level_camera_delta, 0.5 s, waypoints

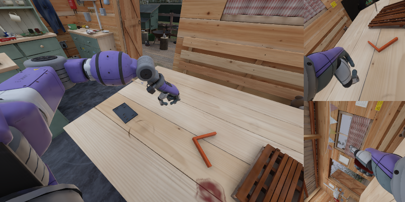R 588 246 98, -66 -35 66, 74 -19 64, 0, tips 67 95 79, 21 41 81, 4 38 75, -12 36 69. L 82 362 349, -1 100 0, -98 -1 -21, 4, tips 18 -33 106, 18 -61 108, 7 -43 74, -10 -40 66. Base. Head 36 44. Camera 505, 0 69 72, 100 0 0

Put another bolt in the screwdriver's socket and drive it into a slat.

R500515500500500499500t497502501i500500495m501501494r500502494 L500500500500500500501t500500500i500501500m500500500r500499500 B500500500
